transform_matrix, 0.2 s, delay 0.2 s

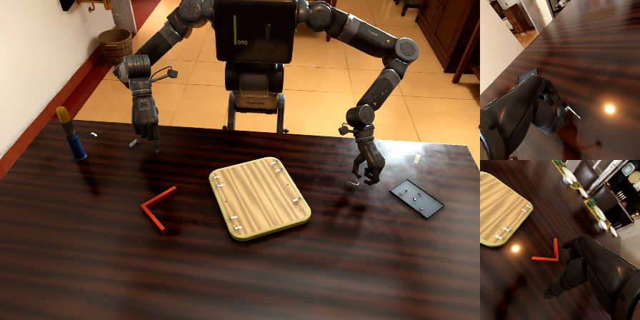R 470 -283 201, 1 -1 -100, 94 33 0, 72, tips 15 -12 123, 15 106 124, 6 43 74, -10 40 66, -22 39 59. L 434 402 29, 20 -17 -96, -73 -68 -3, 6, tips 18 -32 107, 18 -62 108, 7 -43 74, -10 -40 66, -21 -39 59. Base. Camera 1337 80 943, -73 -8 -68, -10 100 -1
right matrix: -0.334 0.943 0.006 0.470 0.943 0.334 -0.006 -0.283 -0.008 0.004 -1.000 0.201; gripper: 0.072; thumb: 0.015 -0.012 0.123; index: 0.015 0.106 0.124; middle: 0.006 0.043 0.074; ring: -0.010 0.040 0.066; little: -0.022 0.039 0.059
left matrix: 0.651 -0.732 0.201 0.434 -0.712 -0.681 -0.173 0.402 0.263 -0.030 -0.964 0.029; gripper: 0.006; thumb: 0.018 -0.032 0.107; index: 0.018 -0.062 0.108; middle: 0.007 -0.043 0.074; ring: -0.010 -0.040 0.066; little: -0.021 -0.039 0.059
base: 0.000 0.000 0.000

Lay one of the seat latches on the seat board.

right matrix: -0.334 0.943 0.005 0.470 0.943 0.334 -0.005 -0.283 -0.007 0.003 -1.000 0.201; index: 0.016 0.106 0.124; little: -0.021 0.039 0.059
left matrix: 0.476 -0.879 0.038 0.439 -0.868 -0.476 -0.138 0.403 0.139 0.033 -0.990 0.030; thumb: 0.018 -0.032 0.106; middle: 0.007 -0.043 0.075
